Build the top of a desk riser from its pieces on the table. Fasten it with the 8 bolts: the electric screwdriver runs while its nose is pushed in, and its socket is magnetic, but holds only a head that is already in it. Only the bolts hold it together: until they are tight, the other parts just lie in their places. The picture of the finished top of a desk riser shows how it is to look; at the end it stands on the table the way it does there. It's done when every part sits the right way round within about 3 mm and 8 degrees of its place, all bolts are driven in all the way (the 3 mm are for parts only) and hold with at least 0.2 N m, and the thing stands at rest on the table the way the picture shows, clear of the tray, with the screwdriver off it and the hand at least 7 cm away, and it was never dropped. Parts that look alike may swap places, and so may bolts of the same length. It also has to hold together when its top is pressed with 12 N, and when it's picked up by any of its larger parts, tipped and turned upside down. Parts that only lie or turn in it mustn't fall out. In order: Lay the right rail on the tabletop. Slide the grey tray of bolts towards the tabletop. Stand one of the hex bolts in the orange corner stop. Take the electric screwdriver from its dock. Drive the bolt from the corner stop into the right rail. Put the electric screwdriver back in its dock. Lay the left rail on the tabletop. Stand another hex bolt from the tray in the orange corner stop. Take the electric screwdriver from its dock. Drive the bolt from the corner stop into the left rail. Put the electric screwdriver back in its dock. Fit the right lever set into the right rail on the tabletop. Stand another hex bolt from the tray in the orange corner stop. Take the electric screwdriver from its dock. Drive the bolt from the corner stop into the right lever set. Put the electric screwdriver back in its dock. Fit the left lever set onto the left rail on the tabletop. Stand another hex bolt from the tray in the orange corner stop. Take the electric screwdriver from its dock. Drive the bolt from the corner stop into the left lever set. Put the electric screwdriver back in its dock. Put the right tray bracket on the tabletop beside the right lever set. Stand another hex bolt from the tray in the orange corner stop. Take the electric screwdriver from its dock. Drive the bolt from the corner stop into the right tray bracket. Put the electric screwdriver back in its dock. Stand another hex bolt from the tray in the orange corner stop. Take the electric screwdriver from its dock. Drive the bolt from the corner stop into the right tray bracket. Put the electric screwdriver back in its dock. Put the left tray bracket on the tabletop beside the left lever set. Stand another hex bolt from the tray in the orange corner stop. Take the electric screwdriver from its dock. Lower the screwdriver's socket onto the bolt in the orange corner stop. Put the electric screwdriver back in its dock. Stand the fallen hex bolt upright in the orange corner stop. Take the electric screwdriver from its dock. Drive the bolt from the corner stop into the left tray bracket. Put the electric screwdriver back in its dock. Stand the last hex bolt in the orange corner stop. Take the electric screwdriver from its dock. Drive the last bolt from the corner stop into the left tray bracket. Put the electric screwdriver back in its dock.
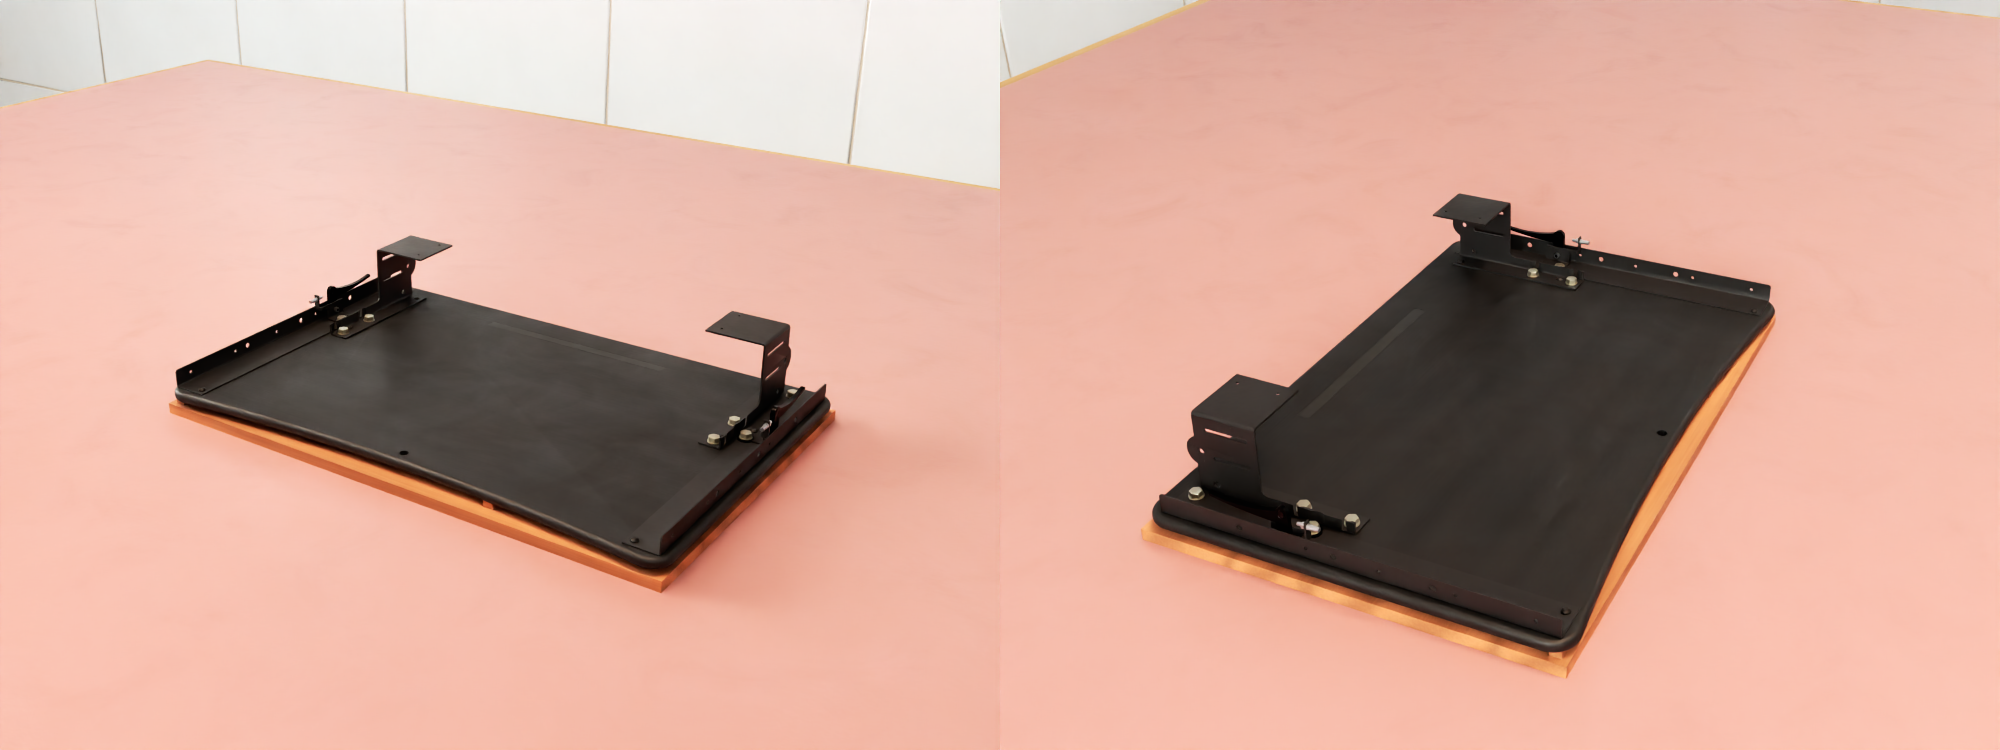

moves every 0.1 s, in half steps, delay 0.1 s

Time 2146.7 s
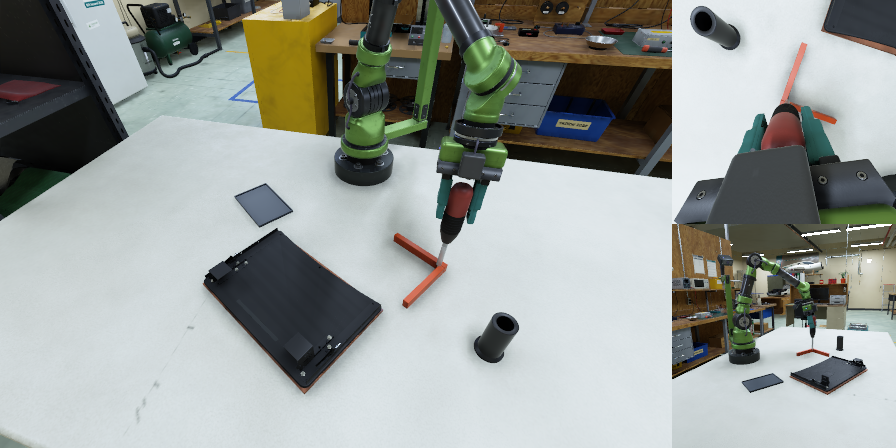C543 R548597355492597477404499530041e527506433

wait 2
R500498500500502500500
R500496500
R500490500
R500478500
R500470500
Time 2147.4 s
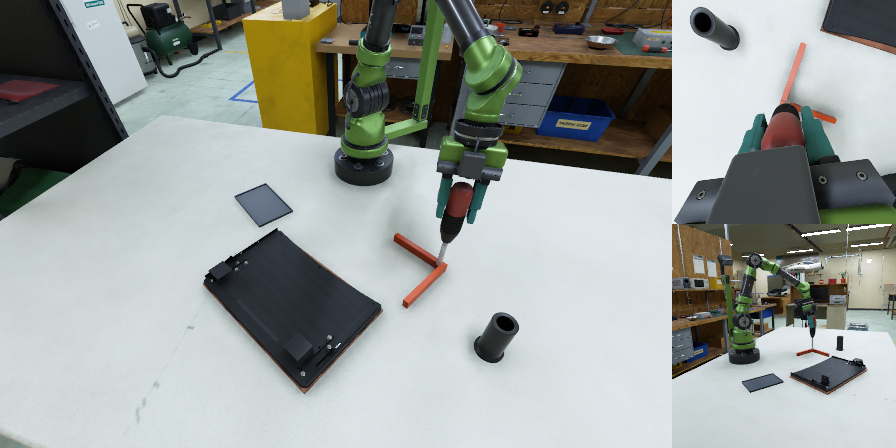C543 R548596355492597477405499531041e526506433

R500468500
R500468500
R501472498
R500480500
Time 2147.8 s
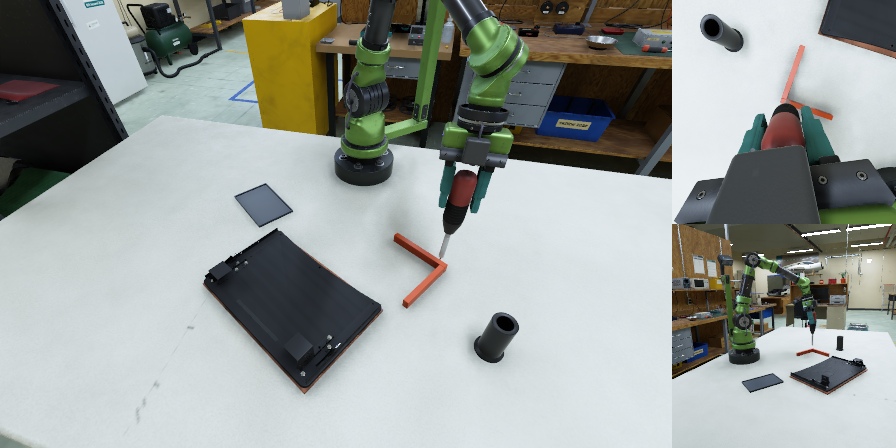C543 R548590355492597477405499531041e525505435

R500490500
hold
R500498500
hold
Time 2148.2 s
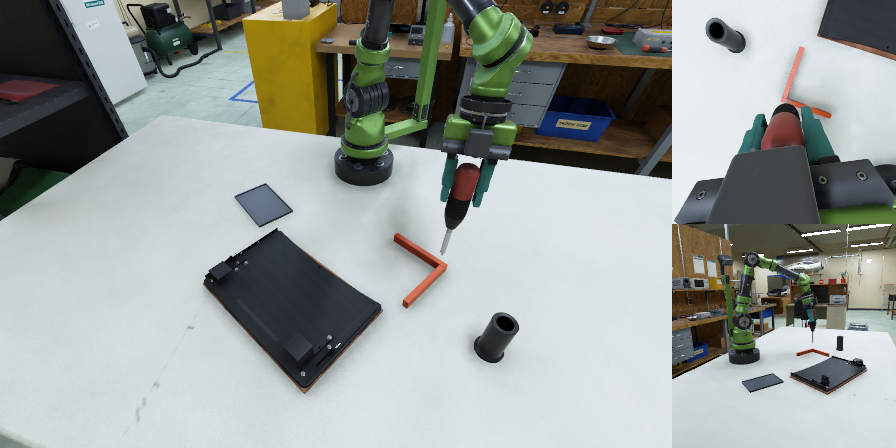C543 R548587355492597477405499530041e525505436

hold
hold
hold
hold
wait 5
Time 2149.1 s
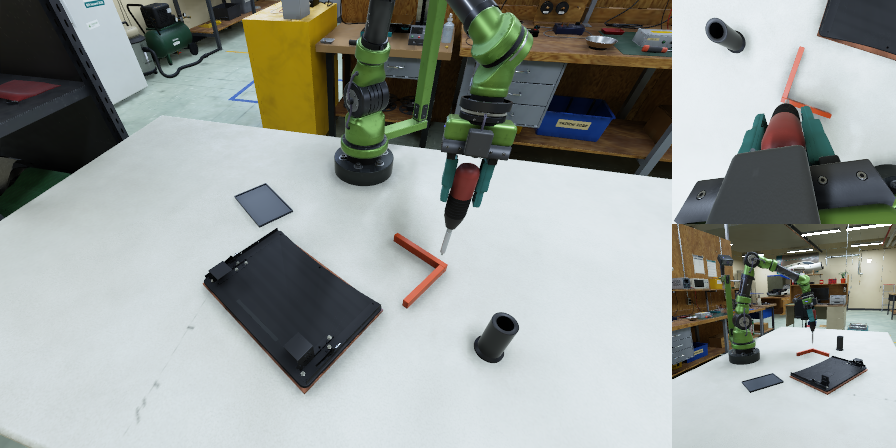C543 R548587355492597477405499530041e525505436

hold
hold
hold
hold
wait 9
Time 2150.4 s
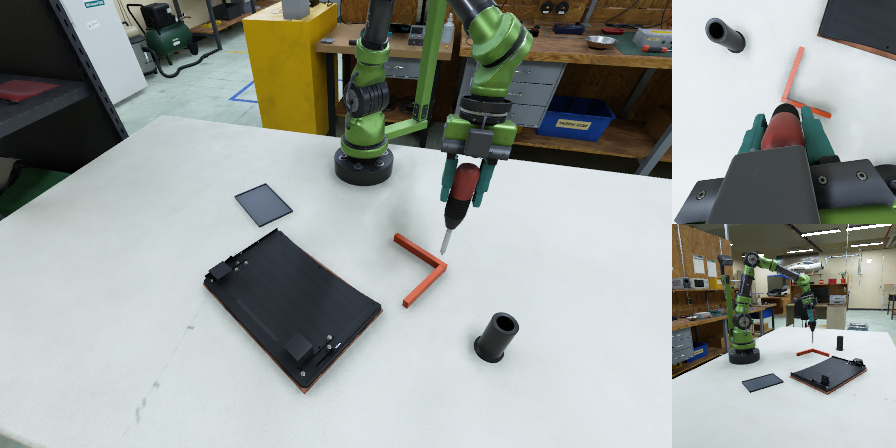C543 R548587355492597477405499530041e525505436

hold
hold
hold
hold
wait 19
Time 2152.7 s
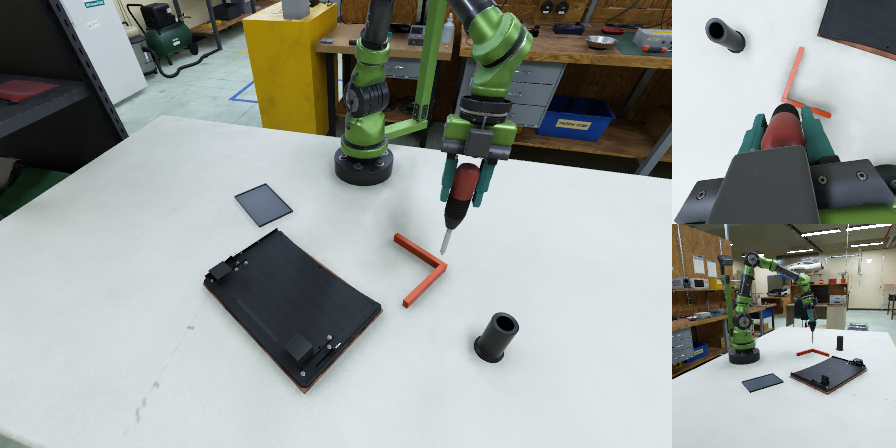C543 R548587355492597477405499530041e525505436

hold
hold
hold
hold
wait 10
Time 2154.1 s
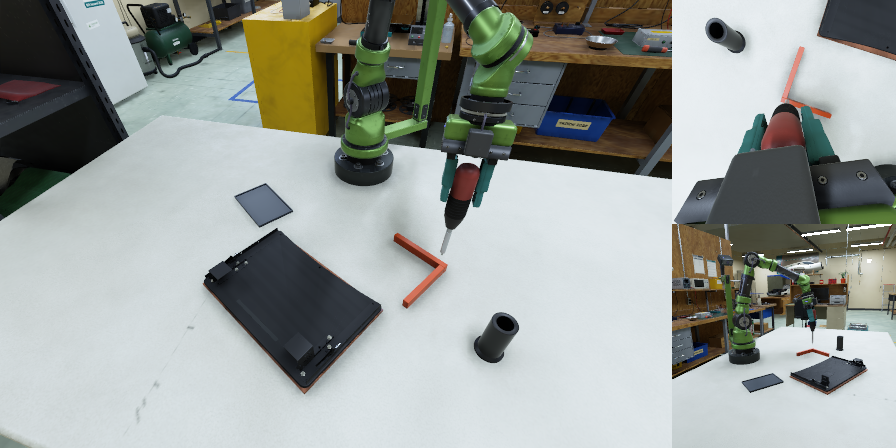C543 R548587355492597477405499530041e525505436

hold
hold
hold
hold
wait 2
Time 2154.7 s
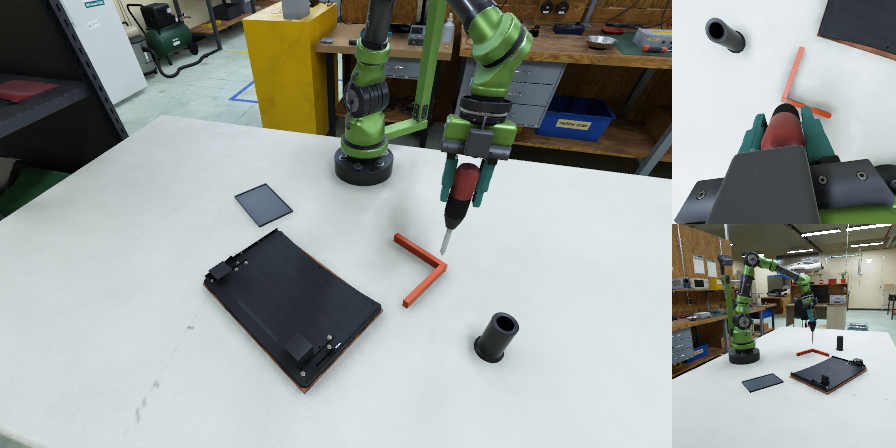C543 R548587355492597477405499530041e525505436

hold
hold
hold
hold
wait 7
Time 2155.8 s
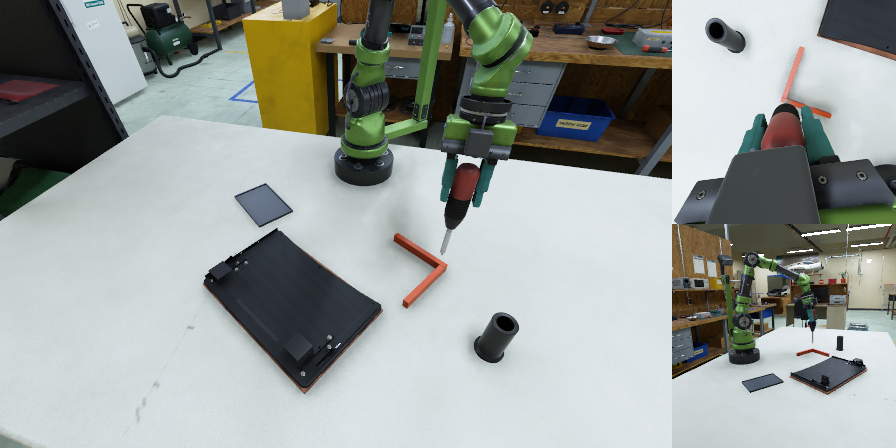C543 R548587355492597477405499530041e525505436

hold
hold
hold
hold
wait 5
